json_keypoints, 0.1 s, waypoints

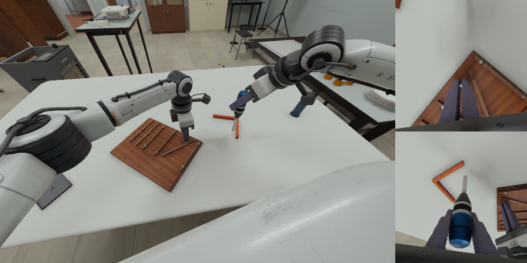R 461 -299 185, 51 18 -84, -33 94 0, 37. L 497 -99 31, 1 0 -100, -100 4 -1, 6. Base. Head -20 50. Camera 143 -27 496, 60 -22 -77, -34 -94 0
{"right": {"points": [399.4, -320.9, 286.0, 470.6, -326.5, 185.3, 451.7, -272.4, 185.3]}, "left": {"points": [495.9, -98.5, 150.7, 483.5, -98.2, 30.6, 509.6, -99.1, 30.8]}, "base": [0.0, 0.0, 0.000], "head": [-0.348, 0.874]}

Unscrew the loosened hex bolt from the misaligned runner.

{"right": {"points": [399.1, -320.9, 287.4, 468.6, -321.6, 186.8, 452.7, -276.9, 186.7]}, "left": {"points": [495.8, -98.0, 150.6, 479.3, -98.8, 30.5, 513.3, -97.2, 30.7]}, "base": [0.0, 0.1, 0.000], "head": [-0.345, 0.876]}
